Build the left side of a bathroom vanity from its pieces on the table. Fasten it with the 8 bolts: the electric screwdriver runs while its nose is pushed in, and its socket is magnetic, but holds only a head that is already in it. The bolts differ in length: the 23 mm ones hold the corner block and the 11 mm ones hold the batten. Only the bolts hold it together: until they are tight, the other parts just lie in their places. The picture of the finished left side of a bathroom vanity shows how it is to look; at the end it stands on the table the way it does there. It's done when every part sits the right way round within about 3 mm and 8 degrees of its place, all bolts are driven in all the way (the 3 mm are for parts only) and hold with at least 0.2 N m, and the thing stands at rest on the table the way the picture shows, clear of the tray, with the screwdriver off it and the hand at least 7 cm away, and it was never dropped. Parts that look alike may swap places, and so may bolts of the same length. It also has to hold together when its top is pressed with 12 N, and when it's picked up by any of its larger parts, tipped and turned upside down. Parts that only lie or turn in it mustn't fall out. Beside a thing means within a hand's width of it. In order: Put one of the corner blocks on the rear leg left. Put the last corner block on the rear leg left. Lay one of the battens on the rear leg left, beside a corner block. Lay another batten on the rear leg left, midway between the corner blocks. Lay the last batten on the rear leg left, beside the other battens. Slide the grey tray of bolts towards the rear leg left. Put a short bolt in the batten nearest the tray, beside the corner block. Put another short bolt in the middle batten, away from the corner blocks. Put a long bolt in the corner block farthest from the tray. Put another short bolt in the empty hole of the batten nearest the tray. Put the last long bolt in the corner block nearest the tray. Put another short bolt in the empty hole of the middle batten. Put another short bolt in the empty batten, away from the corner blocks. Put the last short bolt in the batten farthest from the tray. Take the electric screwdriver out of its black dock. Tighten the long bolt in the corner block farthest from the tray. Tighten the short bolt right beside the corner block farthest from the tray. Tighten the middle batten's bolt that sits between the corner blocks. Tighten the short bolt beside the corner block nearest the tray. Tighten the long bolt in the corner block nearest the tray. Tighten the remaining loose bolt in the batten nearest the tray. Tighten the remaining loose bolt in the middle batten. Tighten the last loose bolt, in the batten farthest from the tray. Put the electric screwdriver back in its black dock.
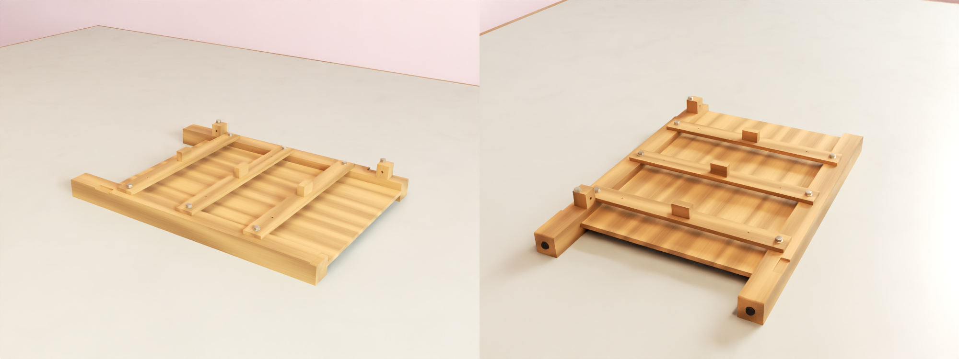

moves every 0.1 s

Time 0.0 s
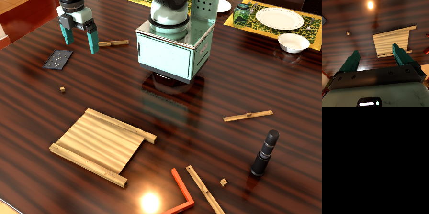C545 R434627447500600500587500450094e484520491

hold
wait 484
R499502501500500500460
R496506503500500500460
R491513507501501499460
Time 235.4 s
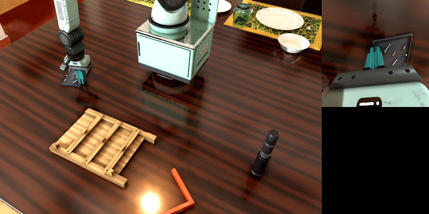C545 R411701491499600501401499515003e429563487

R518498479
R515498482
R513498485
R511498488
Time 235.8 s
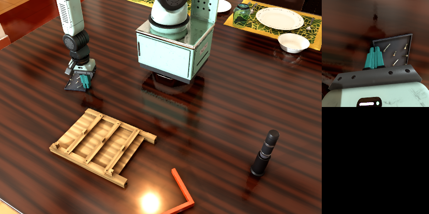C545 R418701483500600500401500515003e430562485

R507499492
R505498494
R503498496
R501501498500500500514
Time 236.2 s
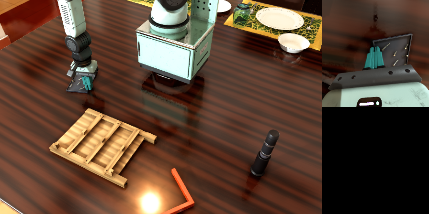C545 R421701480500600500401500515003e431561483

R500501499500500500509
hold
hold
hold
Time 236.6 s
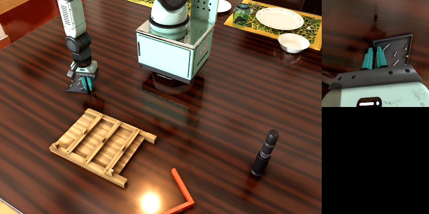C545 R421701480500600500401500515012e431562483

hold
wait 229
R500496500
R500489500
R499482502496501500500
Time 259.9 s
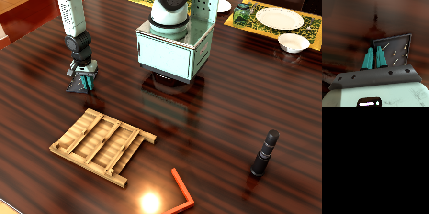C545 R421699480500600500401500515012e432560482

R497477505491502501500
R494477509487502502500
R492482510485502503500
R491487512483502503500
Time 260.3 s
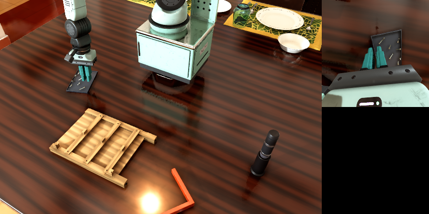C545 R419691483498599484401500517012e431553507

R488489515482502503500
R486491517481502503500
R486494517481502503500
R486497519480503504500
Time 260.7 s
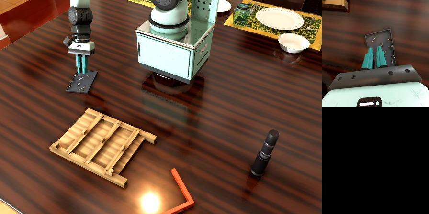C545 R413687490493591459402501520012e435560544

R486498519480503505500
R486500520481503505500e525536562
R487502519481502504500
R488504518481502504500e523541544
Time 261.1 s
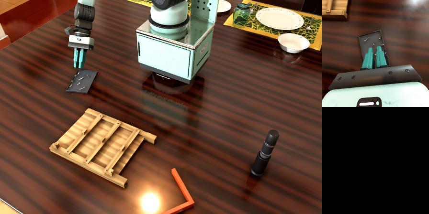C545 R408687498485576436403501523012e444574571

R489508517482502504500
R491511513485502504500
R494515509489502503500
R496515506493501502500
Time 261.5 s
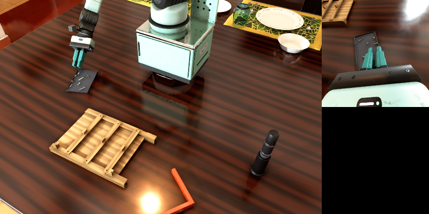C545 R404691504479559422403501526012e452592584

R498512502
R500509501499500500500
R500506500
R500503500
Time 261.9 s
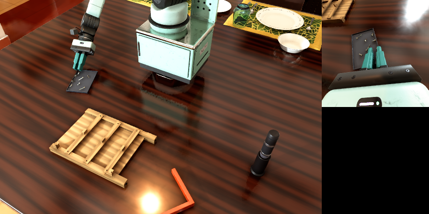C545 R403695504479556420403501526012e452597585

hold
hold
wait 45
R500501500500501500500
R500504500500503501500
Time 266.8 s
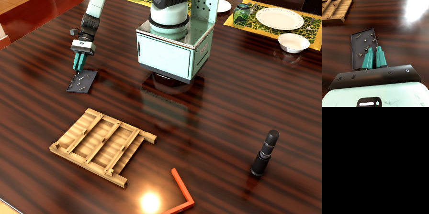C545 R403696504479557420404501526012e452597585

R500505500499504501500
R500505500
R500503500
R501502500
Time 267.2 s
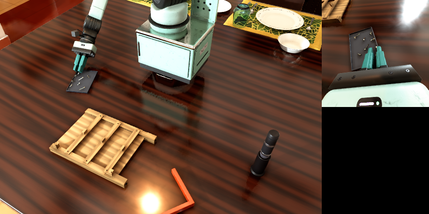C545 R403697504475556421405500530012e454601587

R502500499500502500500
R502500499500507500500
R502500499500511500500
R502500499500513500500
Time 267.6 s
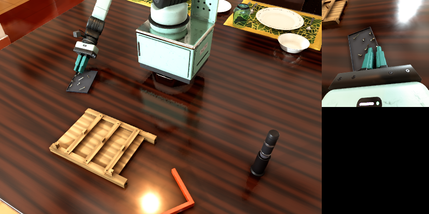C545 R404697504469556423408500538012e460605590

R502501499500513500500
R502502499500513500500
R501502499500511500500
R500502499500506500500
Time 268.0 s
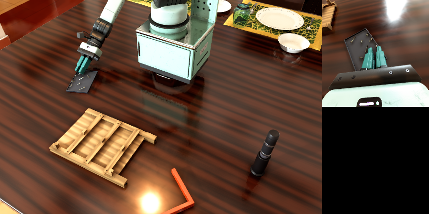C545 R405698503455556430416501554012e473618596

hold
R500500500
hold
hold
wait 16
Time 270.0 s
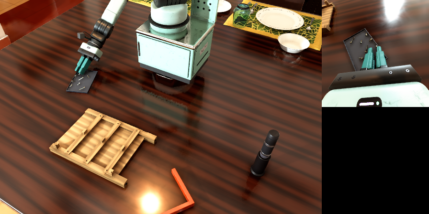C545 R405698503454556431417500555012e474620596

R500500500500501500500
R500500501500505500500
R499500502500510500500
R499500501500509500500
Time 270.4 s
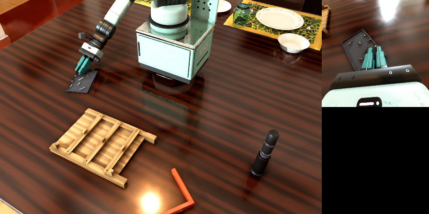C545 R405698504448556435422501563012e480626597

R499501501
R499501501500501500500
R500501500
hold
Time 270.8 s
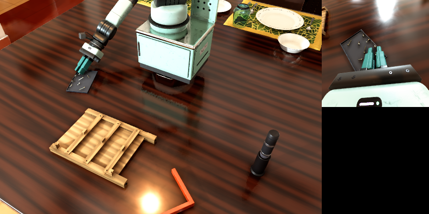C545 R404699504447556436423501564012e483629597

R500501500500500500488
hold
hold
hold
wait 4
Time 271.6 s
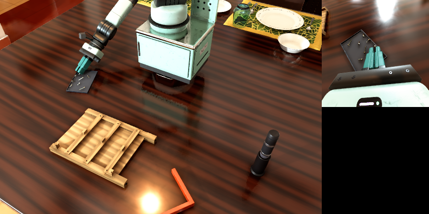C545 R404699504447556436423501564006e483629597

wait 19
R500497500
R500491499
R500482494501499499500
R501473485503496498500e477468499
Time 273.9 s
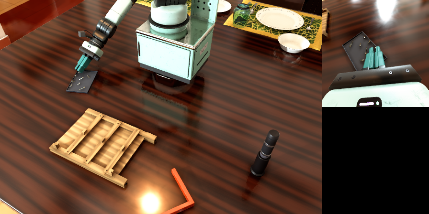C545 R404695503448556436423501564006e482626597

R502471475505492496500
R504479468507488495500
R505486465509485494500
R504493466510484494500
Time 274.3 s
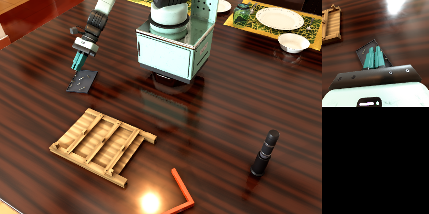C545 R406686491462566435414500551006e461606591

R503496467510484495500
R504499468510485496500
R505500468511485496500
R504500468511484496500
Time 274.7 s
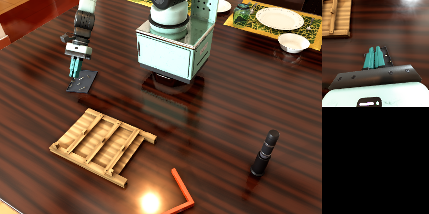C545 R408685477481577439405500531006e438583569

R504499468511484497500
R504499468511484498500
R504500468512485499500
R504500468512485500500
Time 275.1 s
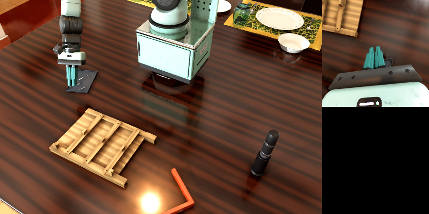C545 R409685466495585448401501511006e428562529

R504499467512485500500
R504499466512484500500
R505499465512484501500
R506499467511485502500
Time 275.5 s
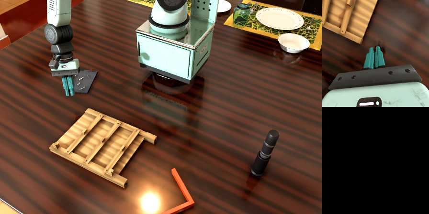C545 R411684450506594466401501486006e434554489

R506499468511485503500
R506499467511484504500
R506500468511484504500
R506500467511484504500
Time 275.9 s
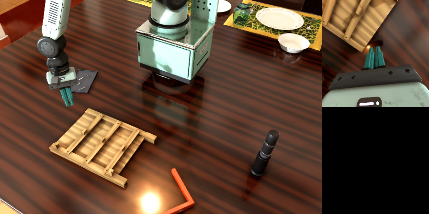C545 R413684437507598482407500464006e446555465

R506500468511485505500
R506500468510485506500
R506501468510485506500
R505501469509484507500
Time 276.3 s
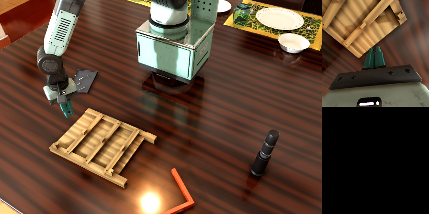C545 R415684425502600496415500447006e459560447

R505501469509484507500
R505501469509485508500
R506501468508485508500
R506502468507484509500
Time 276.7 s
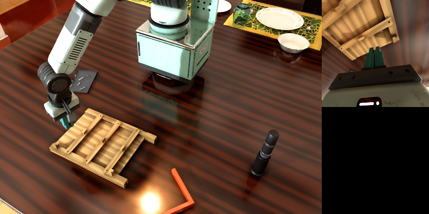C545 R418684410490599510431500427006e471567436

R506504467507485509500
R507508462506486508500
R506512466504490507500
R504515474502494504500
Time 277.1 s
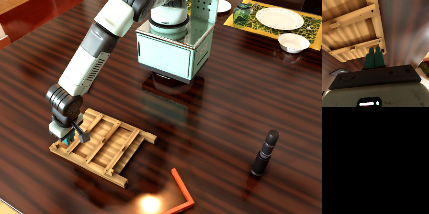C545 R420687396476596515447500415006e482578427

R501514486501497502500
R500511494
R500508498
R500505500
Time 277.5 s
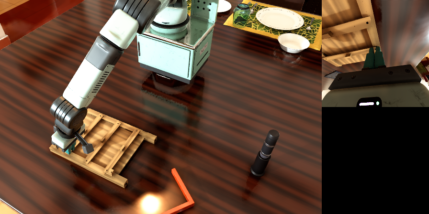C545 R421692392474595516449500414006e482584425

R500503500
hold
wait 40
R500501501
R501502501
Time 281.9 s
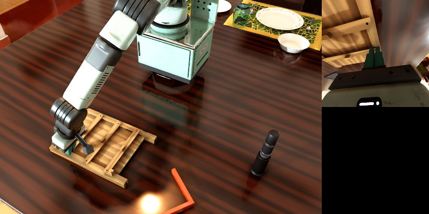C545 R420693392474595515449500414006e482584425

R501503501
R500504500
R500504500
R500503500
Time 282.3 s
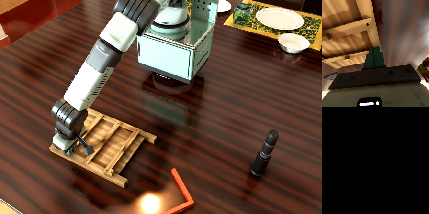C545 R421694392474595516449500414006e482585425

R500502500
R500502500
hold
R500501500
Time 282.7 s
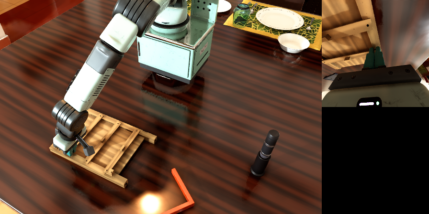C545 R421695392474595516449500414006e482586425

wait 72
R500500500500500500515
R500500500500500500507
hold
hold
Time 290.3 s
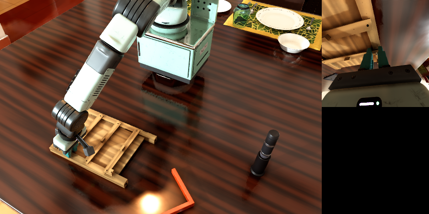C545 R421695392474595515449500414017e482586425

hold
hold
R500499500
R500494500
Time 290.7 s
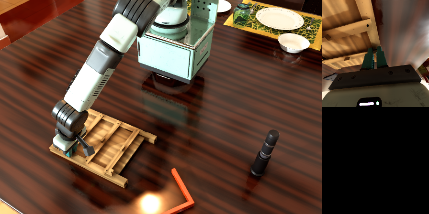C545 R421695392474595515449500414013e482586425

R500487501
R500481511499501499500
R499478524498501496500
R498482537496502492500
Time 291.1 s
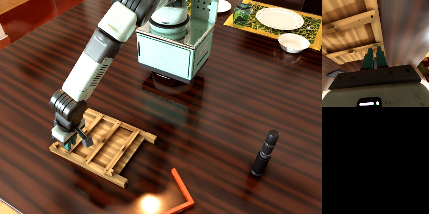C545 R420688397476596514448500415013e481577428

R497488545493504489500
R497495550491505486500
R497498551490505485504
R498500549490504485500
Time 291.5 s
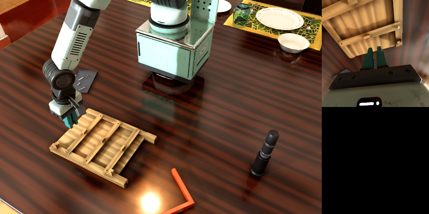C545 R419685417495600503443500418013e464562442

R497500547490504485500
R496500549489505484500
R497500549489505484497
R498500548489505485500
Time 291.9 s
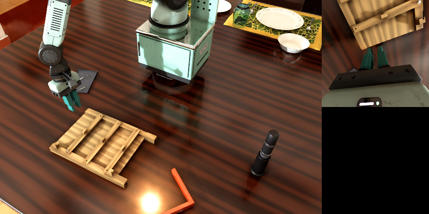C545 R418685437516598487438500422017e443557466

R497500549489505486500
R496500551488505486500
R496500549488505486500
R497500550488505486500
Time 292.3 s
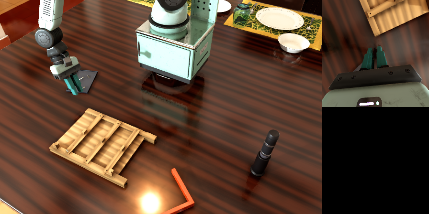C545 R417685455531591472433500426014e430559492

R497500549487504486500
R496500549487504486500
R496501550487505487500
R497503550487505487500
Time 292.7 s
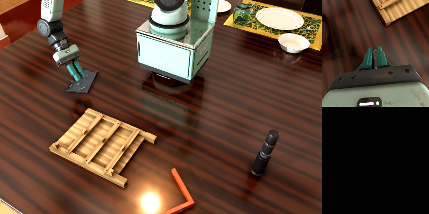C545 R415685478547574452428500431014e423568515

R497505551488505488500
R497510547490504490500
R498514540492502493500
R499518528495501495500
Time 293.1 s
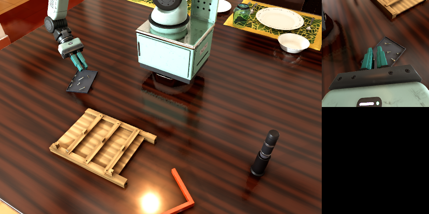C545 R414689498553558438424501435014e420582532

R499518516
R499514506
R499509502
R499505500
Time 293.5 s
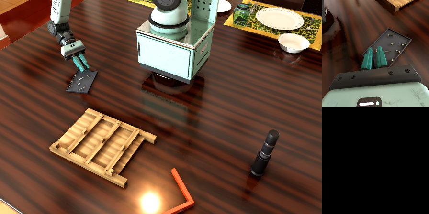C545 R414694502554556437424501435014e419589535

R500504500
hold
hold
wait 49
R500501499
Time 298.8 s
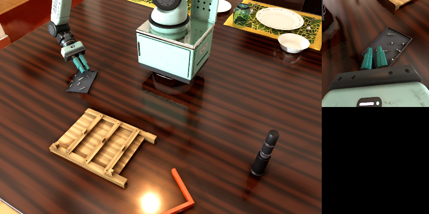C545 R414695502554556437424501435014e419590535

R502501497
R504502495
R505502493
R505502492
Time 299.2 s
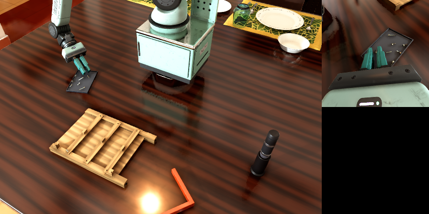C545 R415696500554556437424501435014e419590534

R504503494
R503505496
R502505498
R501504500
